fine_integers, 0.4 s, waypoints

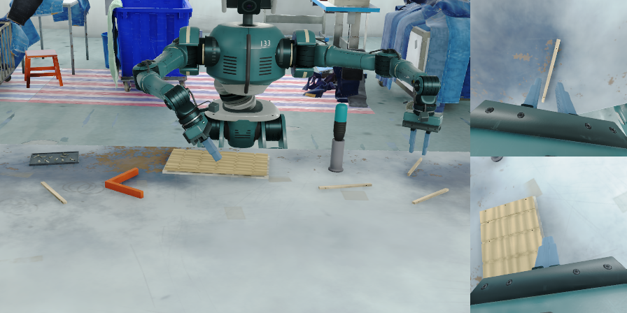R 632 -111 71, 8 57 -82, 99 -14 0, 0. L 520 528 62, 1 -1 -100, -52 -85 0, 29. Base. Camera 2323 -132 705, -94 4 -35, 3 100 3
63232,-11104,7088,-20124,-17551,-6328,0,51988,52822,6173,30213,-8448,142,2915,0,0,0

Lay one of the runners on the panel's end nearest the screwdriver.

63234,-11107,7087,-20178,-17480,-6309,0,52007,52720,5524,30207,-8450,143,2455,0,0,0
